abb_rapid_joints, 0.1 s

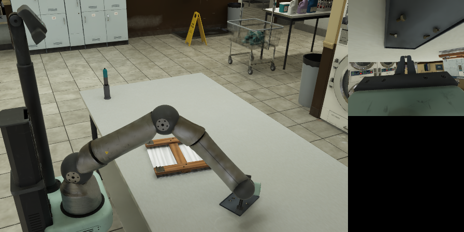R joints 25 51 -9 85 76 64 51, 671 -170 45, 55 62 -57, -75 66 -1, 6. Torso joints 405. Base. Camera -37 -1059 919, 35 82 -45, 92 -39 0
MoveAbsJ [25.2,51.3,-8.9,85.2,76.3,63.8,50.7], vmax, fine, tool0;
g_MoveTo 6.1;
Set_torso [404.6];
Set_base [0.0,0.0,0.0];

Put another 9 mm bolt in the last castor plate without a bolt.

MoveAbsJ [21.7,51.9,-11.8,73.6,61.9,73.7,58.0], vmax, fine, tool0;
g_MoveTo 0.0;
